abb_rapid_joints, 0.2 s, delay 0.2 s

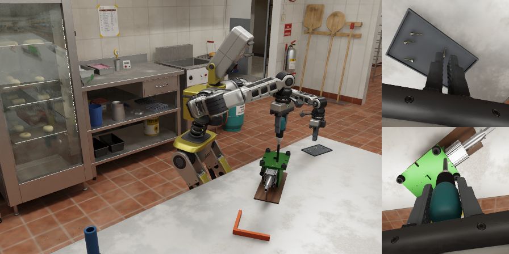R joints 116 45 -93 89 -72 105 -119, 458 -236 292, 0 0 -100, -27 -96 0, 35. L joints 76 49 -78 79 -99 89 23, 517 307 63, 0 0 -100, 11 99 0, 8. Torso joints 329. Base. Camera 799 -1554 798, -47 81 -35, 86 51 -1
T_ROB_R: MoveAbsJ [116.0,45.5,-93.5,89.4,-71.8,104.8,-118.8], vmax, fine, tool0;
T_ROB_R: g_MoveTo 34.6;
T_ROB_L: MoveAbsJ [76.2,48.9,-78.3,79.3,-98.9,89.4,23.0], vmax, fine, tool0;
T_ROB_L: g_MoveTo 8.4;
Set_torso [329.4];
Set_base [0.0,0.0,0.0];

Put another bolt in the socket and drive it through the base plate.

T_ROB_R: MoveAbsJ [115.7,46.1,-93.5,90.4,-71.9,104.4,-118.3], vmax, fine, tool0;
T_ROB_R: g_MoveTo 25.0;
T_ROB_L: g_MoveTo 9.2;
